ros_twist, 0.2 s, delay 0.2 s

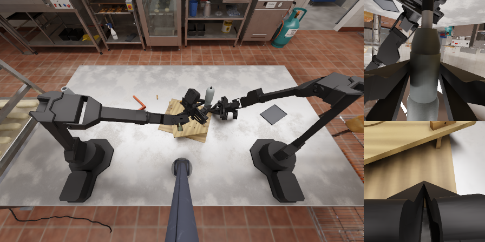R 343 -179 779, 17 73 -67, 97 -23 -1, 0. L 266 -125 956, 56 -80 -19, 81 58 -7, 29. Head 0 60. Camera -93 0 1412, 50 0 -87, 0 -100 0

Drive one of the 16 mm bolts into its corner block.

right_twist: {linear: {x: 0.000, y: 0.000, z: 0.000}, angular: {x: 0.00, y: 0.00, z: 0.00}}
right_gripper: {position: 0.000}
left_twist: {linear: {x: 0.000, y: 0.002, z: -0.009}, angular: {x: -0.02, y: 0.01, z: 0.00}}
left_gripper: {position: 0.019}
head: {pan: 0.00, tilt: 0.00}
